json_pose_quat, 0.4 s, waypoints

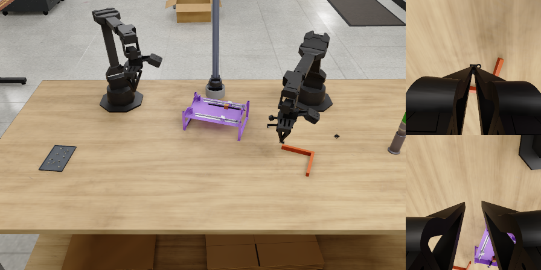R 336 -327 242, 4 -2 -100, -100 3 -4, 24. L 501 244 119, 0 0 -100, -96 27 0, 3. Camera 1519 -42 956, -78 -1 -63, -1 100 -1
{"right": {"position": [0.336, -0.327, 0.242], "rotation": [0.009, -0.696, 0.718, -0.023], "gripper": 0.024}, "left": {"position": [0.501, 0.244, 0.119], "rotation": [0.001, -0.602, 0.798, 0.003], "gripper": 0.003}}

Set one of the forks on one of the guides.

{"right": {"rotation": [0.009, -0.696, 0.717, -0.023]}, "left": {"position": [0.434, 0.123, 0.142], "rotation": [0.001, -0.605, 0.796, 0.003], "gripper": 0.000}}
